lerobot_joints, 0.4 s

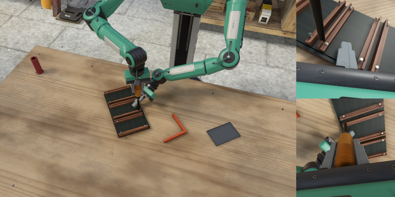R joints 68 24 -75 82 -111 93 26, 647 -96 202, 0 0 -100, 50 -86 0, 33. L joints 50 10 -98 77 -14 -42 -94, 615 -130 30, 72 -46 -51, -54 -84 0, 0. Torso joints 735. Base. Camera 1411 192 1122, -61 -19 -77, -30 95 0
{"right_j1.pos": 68.3, "right_j2.pos": 23.6, "right_j3.pos": -75.3, "right_j4.pos": 82.4, "right_j5.pos": -110.5, "right_j6.pos": 92.6, "right_j7.pos": 25.5, "right_grip.pos": 30, "left_j1.pos": 49.8, "left_j2.pos": 9.8, "left_j3.pos": -97.7, "left_j4.pos": 77.5, "left_j5.pos": -14.0, "left_j6.pos": -41.5, "left_j7.pos": -93.7, "left_grip.pos": 0, "t1.pos": 735.0, "forward.pos": 0.0, "left.pos": 0.0, "turn_left.pos": 0.0}

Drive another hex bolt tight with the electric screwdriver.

{"right_j1.pos": 69.5, "right_j2.pos": 21.1, "right_j3.pos": -75.1, "right_j4.pos": 79.0, "right_j5.pos": -110.3, "right_j6.pos": 92.9, "right_j7.pos": 24.5, "right_grip.pos": 21, "left_j1.pos": 49.8, "left_j2.pos": 9.4, "left_j3.pos": -98.3, "left_j4.pos": 76.4, "left_j5.pos": -12.6, "left_j6.pos": -41.2, "left_j7.pos": -94.2, "left_grip.pos": 3, "t1.pos": 734.4, "forward.pos": 0.0, "left.pos": 0.0, "turn_left.pos": 0.0}
